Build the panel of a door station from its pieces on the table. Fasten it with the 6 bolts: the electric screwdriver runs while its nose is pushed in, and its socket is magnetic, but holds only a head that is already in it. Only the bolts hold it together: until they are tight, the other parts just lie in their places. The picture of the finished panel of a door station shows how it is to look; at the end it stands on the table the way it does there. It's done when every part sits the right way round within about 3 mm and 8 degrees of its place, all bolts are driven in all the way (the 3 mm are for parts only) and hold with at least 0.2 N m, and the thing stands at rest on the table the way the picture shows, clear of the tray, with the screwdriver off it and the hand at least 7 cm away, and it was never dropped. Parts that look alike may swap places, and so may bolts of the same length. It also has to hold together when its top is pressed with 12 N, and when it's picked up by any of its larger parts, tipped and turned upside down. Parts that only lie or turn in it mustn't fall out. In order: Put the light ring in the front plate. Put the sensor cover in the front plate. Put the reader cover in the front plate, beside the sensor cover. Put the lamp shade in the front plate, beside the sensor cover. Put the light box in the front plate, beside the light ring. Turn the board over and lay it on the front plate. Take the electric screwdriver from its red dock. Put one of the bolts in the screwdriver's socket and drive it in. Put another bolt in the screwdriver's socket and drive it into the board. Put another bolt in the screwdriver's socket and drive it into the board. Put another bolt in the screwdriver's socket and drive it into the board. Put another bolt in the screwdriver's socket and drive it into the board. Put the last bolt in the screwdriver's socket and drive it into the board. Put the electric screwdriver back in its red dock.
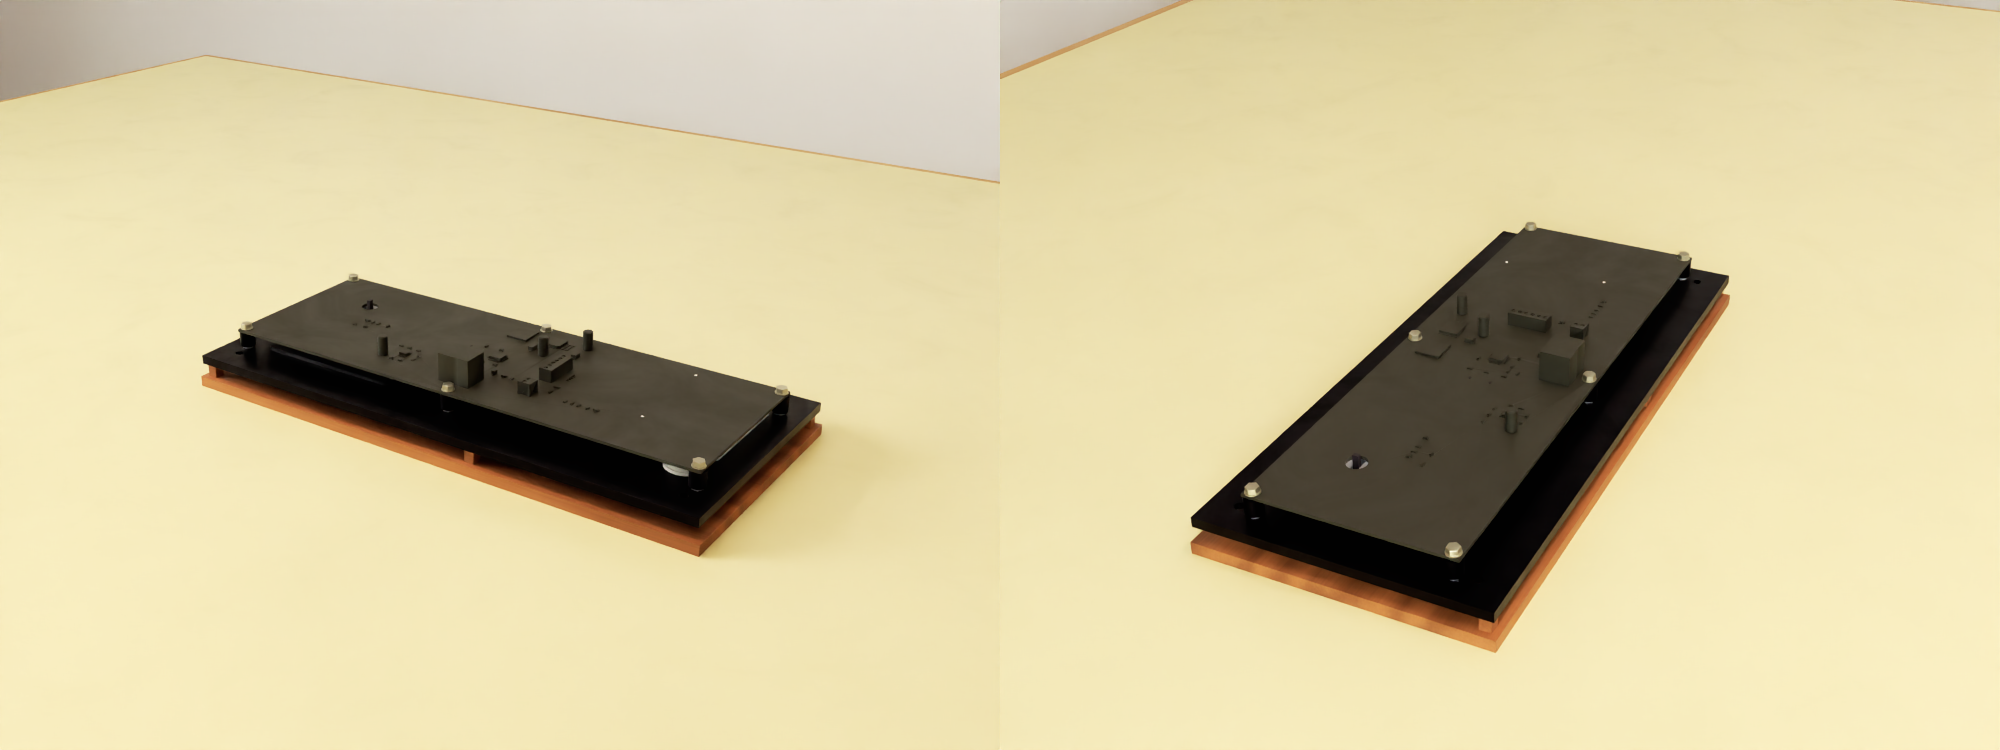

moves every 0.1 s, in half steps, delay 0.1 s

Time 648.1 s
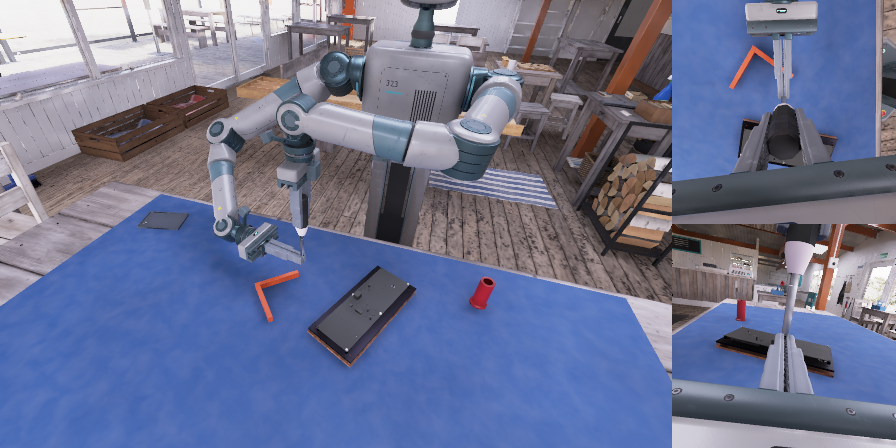C538 R485655410589500454454500411003e413609512 L485622411500600500535500594032e568562395

R502490501
hold
R504490501
hold
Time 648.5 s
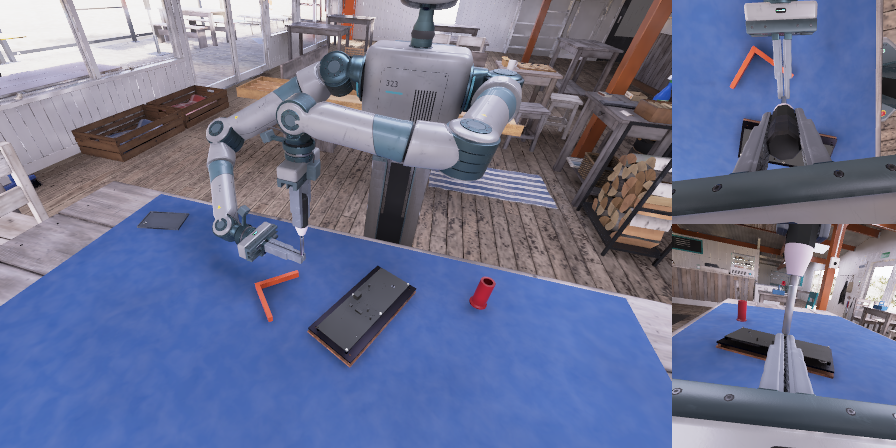C538 R485654410589500455455500411003e413609513 L485622411501600500535500594032e568562395

R502492501
R502490501
hold
hold
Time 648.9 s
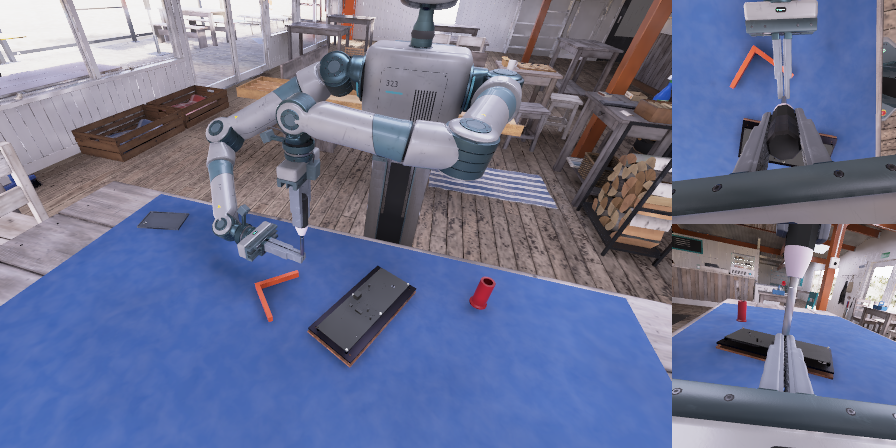C538 R485654410589500455455500411003e412609513 L485622411501600500535500594032e568562395

hold
R502494501499500498500
L503504503499502502500
hold
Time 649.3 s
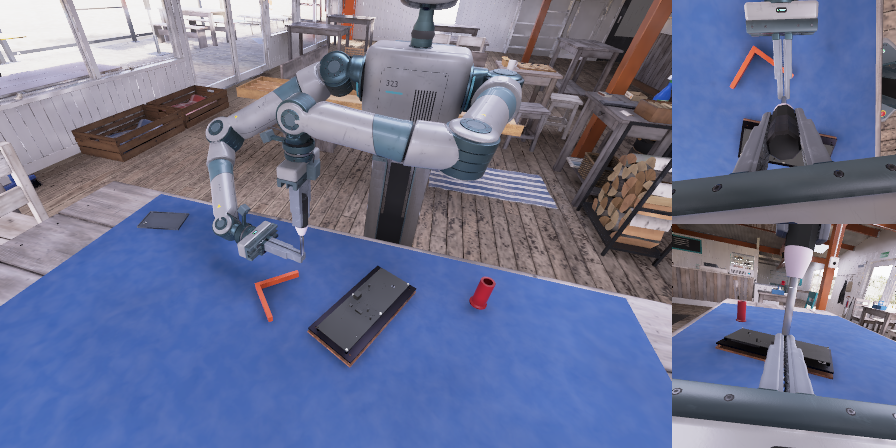C538 R485654410589500455455500411003e412609513 L485622411500600500535500594032e568562395

hold
hold
hold
hold
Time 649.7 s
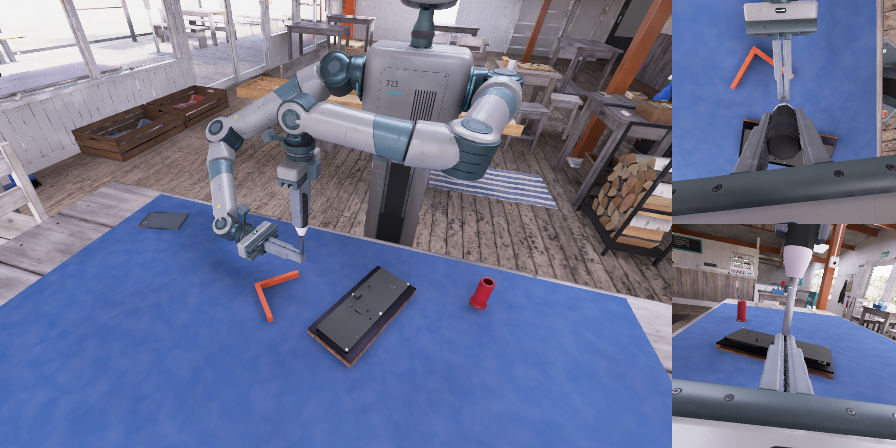C538 R485654410589501454454500411003e412609513 L485622411500600500535500594032e568562395

hold
hold
hold
hold
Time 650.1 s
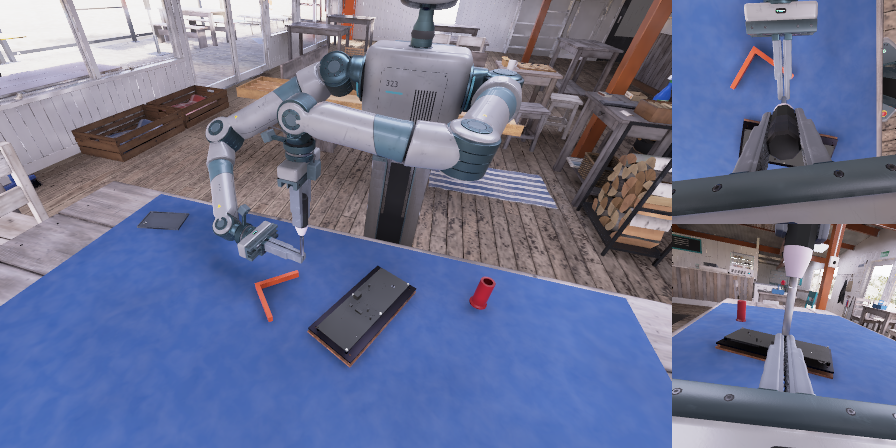C538 R485654410589501454454500411003e412609513 L485622411500600500535500594032e568562395

hold
hold
hold
hold
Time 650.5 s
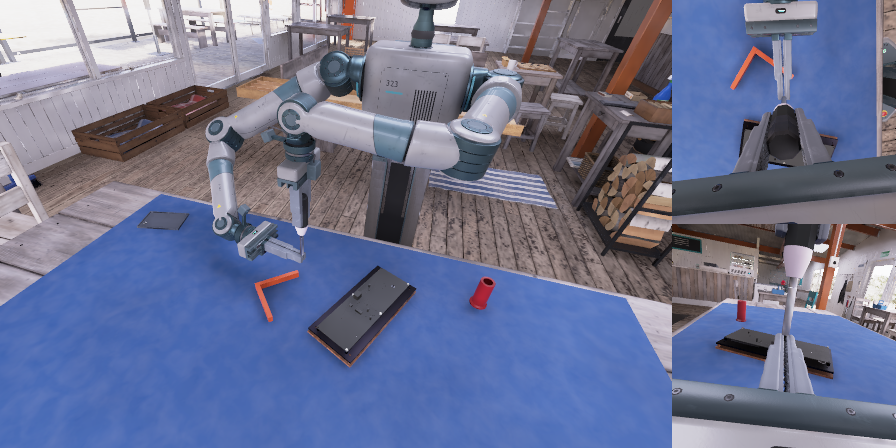C538 R485654410589500454454500411003e412609513 L485622411500600500535500594032e568562395

R502498501
R502502501498500499514
R503504503499500498511
hold
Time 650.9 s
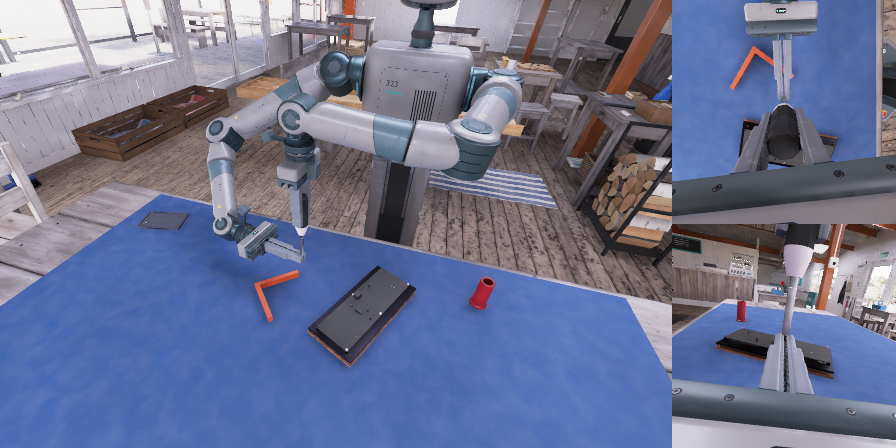C538 R485654410589500454454500411016e413609513 L485622411500600500535500594032e568562395

R501502502500500500500
R501500502
R502500501
hold
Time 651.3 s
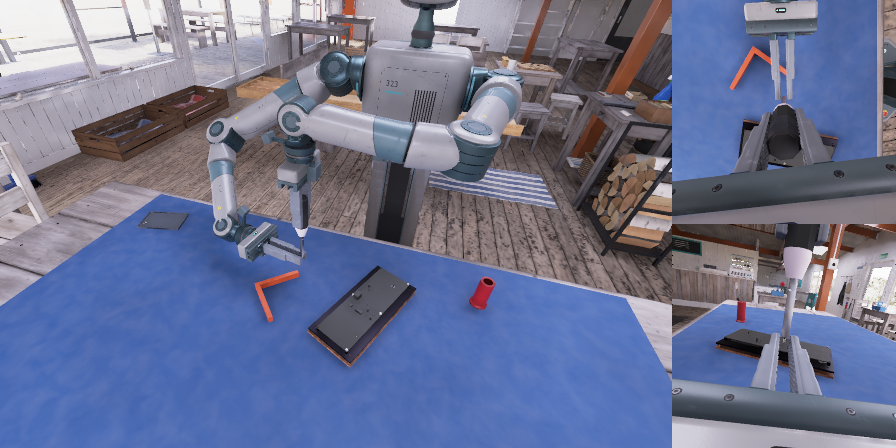C538 R485654410589499454454500411014e413610513 L485623411500600500535500594032e568563395

R501502502
R499504504
R488504510 L518498505
R476500516500500500497 L538502509
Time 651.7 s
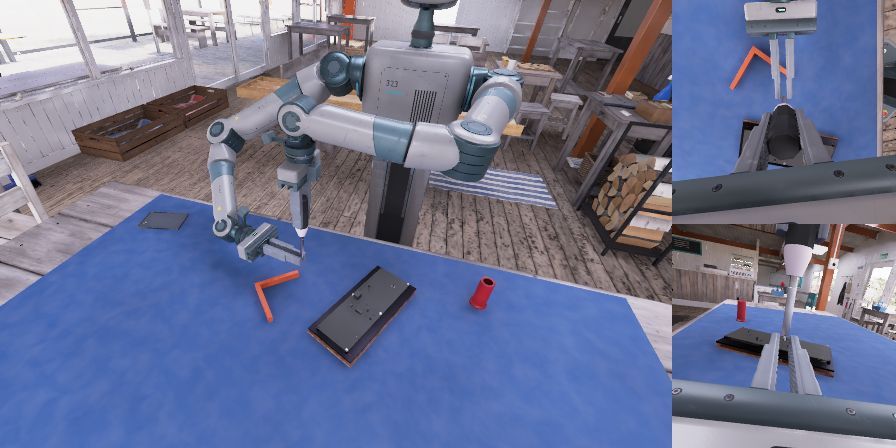C538 R485655411589499454454500411014e413610513 L485623411500600500535500594032e569563394

R464500519501500504509 L569508514
R460500521501500510497 L596514521
R444504528503500518497 L616518523
R424506538506498525497e472442523 L625520525
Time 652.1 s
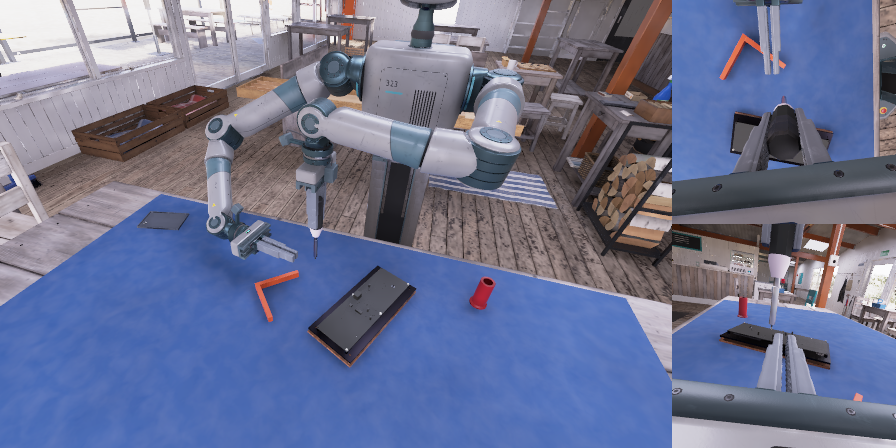C538 R477656414589504454454499411009e411606516 L499625414499600499535501594032e581565389

R401510547508498533497 L627520524
R389510553507498536500 L625520526
R383512555507498538500 L627520526
R381512555508496539497 L627520526
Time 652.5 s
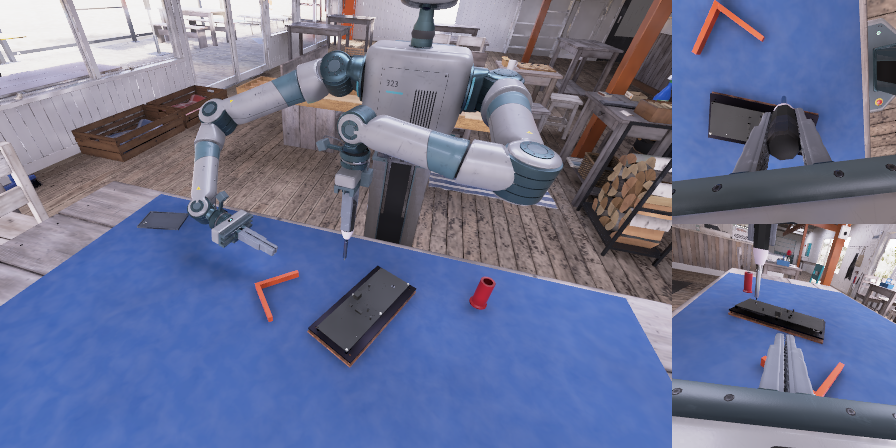C538 R459658423586524456456494411002e405594523 L520629418499600499535501594032e598569384

R381510555508496539500 L625518524
R381510555510496539500 L618518522
R381508555510496539500 L598526520
R380508553510494539500e491452517 L574534517
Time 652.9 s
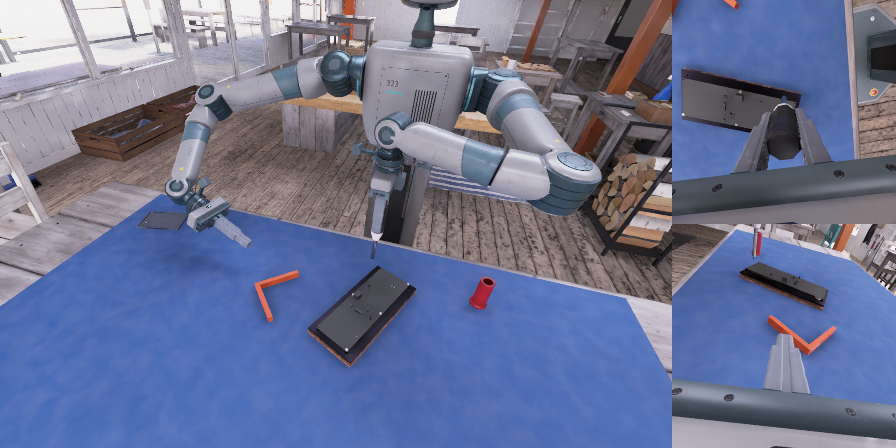C538 R438660432579545459460489409000e403583529 L540633421499600499535501594032e615572382

R378510554510494539500 L547538511
R377510555510494539500 L525534507
R377510557510494539500 L509522503
R377508557510492539500
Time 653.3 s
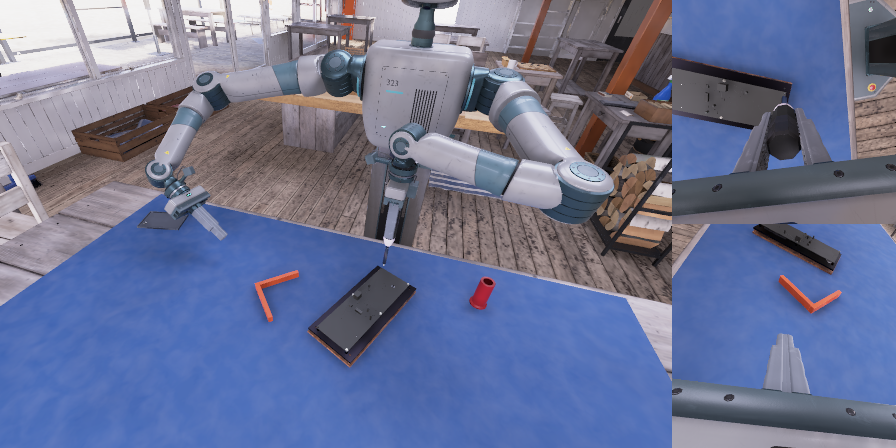C538 R416662441568564465466485407000e401576533 L546640423500600500535500594032e620577382

R377508557512492538500
R377506555512492538500 L502498501
R375506555512492538500
R375504557514492538500
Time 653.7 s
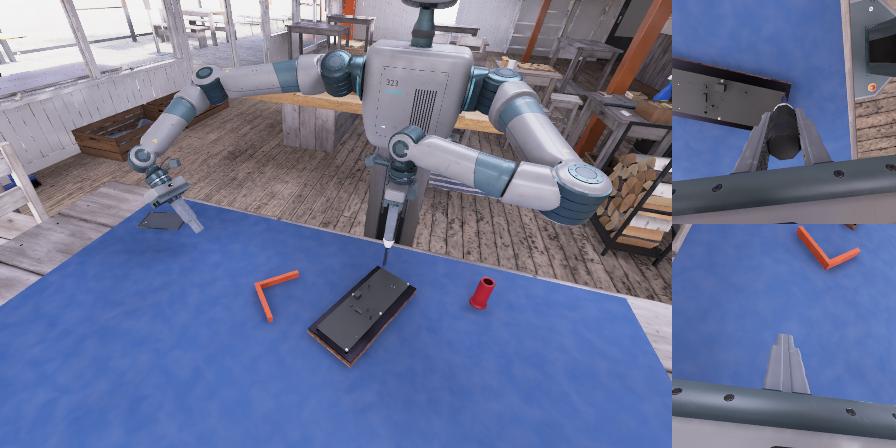C538 R394664451554580473474485405000e401573534 L546640423500600500535500594032e620577382

R376506559514490538500
R376506559514490538500
R378506558514490538500
R378504558514490538500
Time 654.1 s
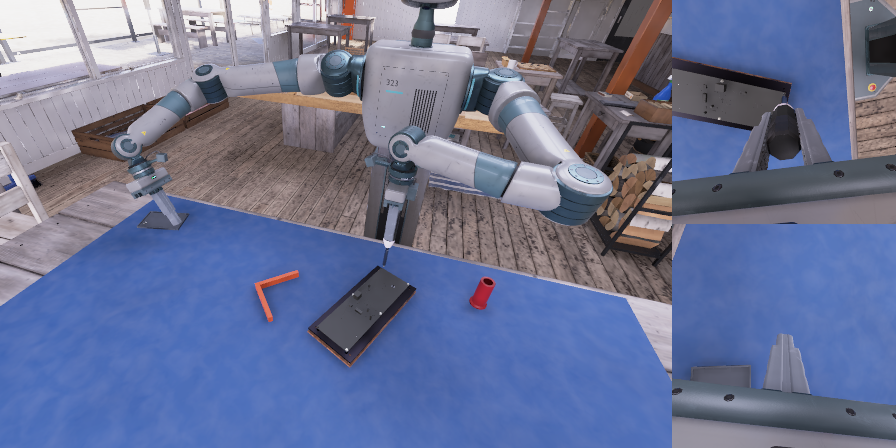C538 R372665461536591482483488402000e401572533 L546640423500600500535500594032e620577382

R377502557516490537500
R375502557516490537500e497502470
R378502554515490535500
R384504550515490535500
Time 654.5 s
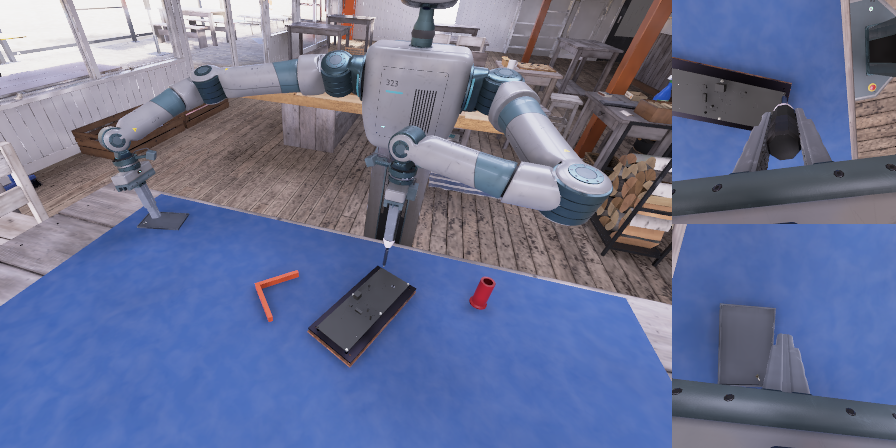C538 R351666471517598492490493401000e401572530 L546640423500600500535500594032e620578382

R401512545513490529500
R421524537511492524500
R446536527507494517500
R467548514506496513500
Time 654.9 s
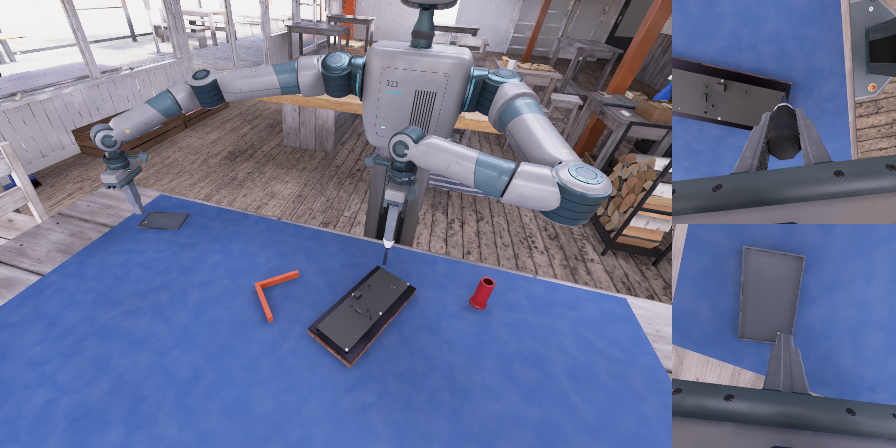C538 R335670478504600499495499400000e401575524 L546640423500600500535500594032e620577382

R483546507
R495538504
R501524502
hold
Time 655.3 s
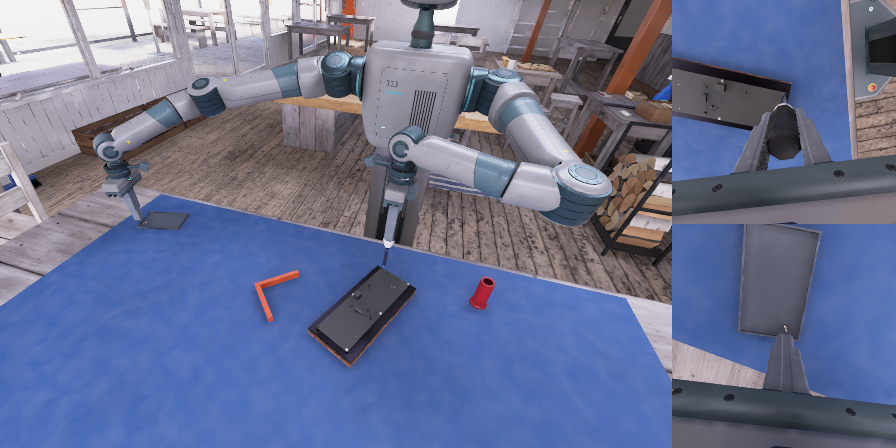C538 R333677478501600501497501400000e402580520 L546640423500600500535500594032e620577382

hold
hold
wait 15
L499500504
L497504505
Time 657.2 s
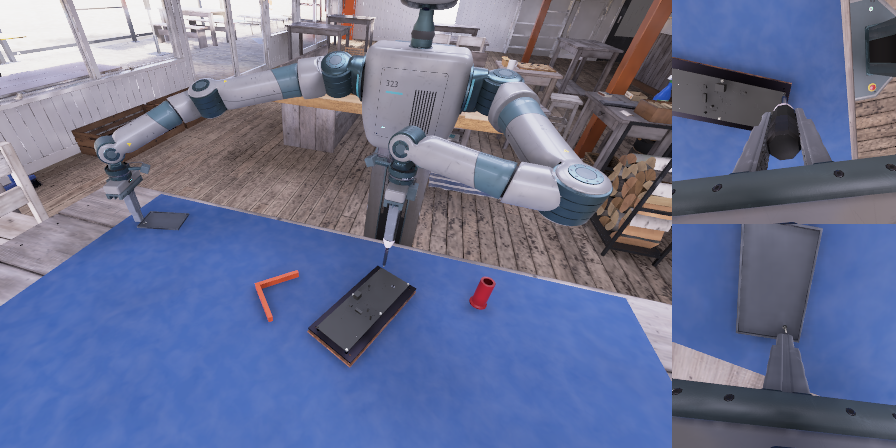C538 R333678478500600500496501400000e402580519 L546640423500600500535500594032e620578382

L495508506
L497508503
L499508502
L502508501
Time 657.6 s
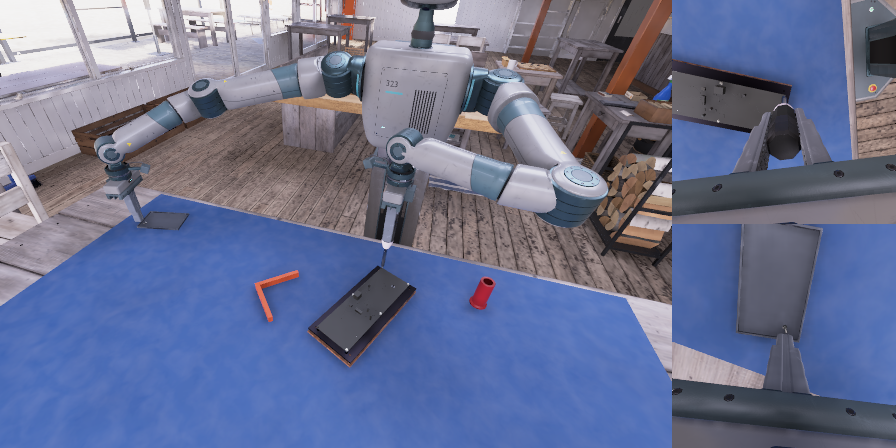C538 R333678478500600501496501400000e402580519 L545642423500600500535500594032e619579382

L502508501
L502506501
hold
hold
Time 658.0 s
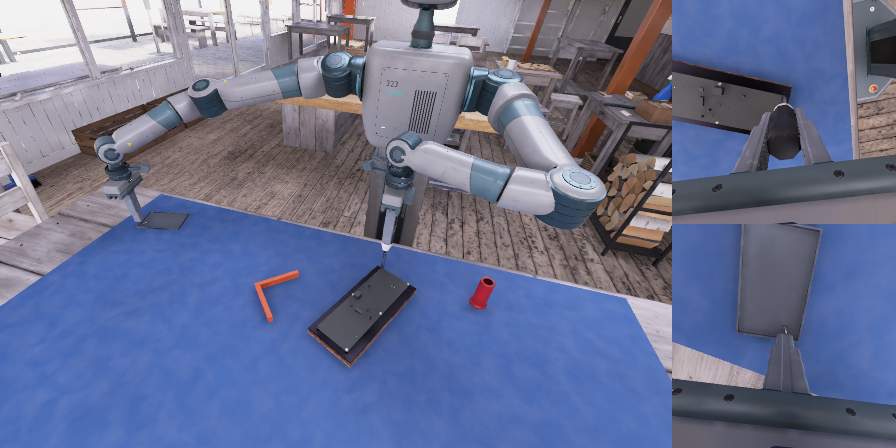C538 R333678478500600500496501400000e402580519 L545644423500600500535500594032e619580383

hold
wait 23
R513498500 L502498501
R525500501 L502502501
R528502502500502500500 L502504501
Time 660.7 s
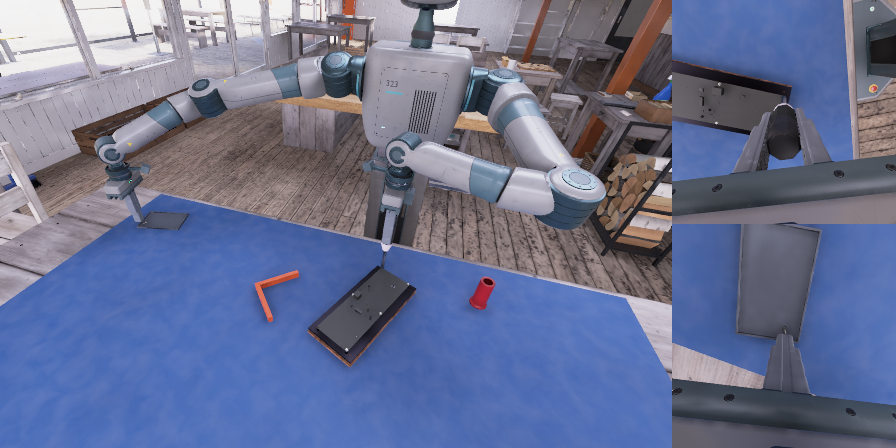C538 R334678478500600501496501400000e401579521 L545644423500600500535500594032e619580383

R522504504 L502506501
R513506500 L502508501
R506508500 L502510501
hold
